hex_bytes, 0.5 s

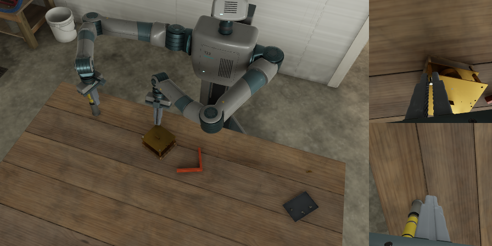R -417 1251 981, 0 100 0, -59 0 -81, 0. L -112 1368 944, -8 96 -28, 96 0 -29, 8. Base. Camera 1468, 2 82 57, 100 -2 0

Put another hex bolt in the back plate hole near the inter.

800800800800800800FF18307FC81F7F7649801FF9800800800
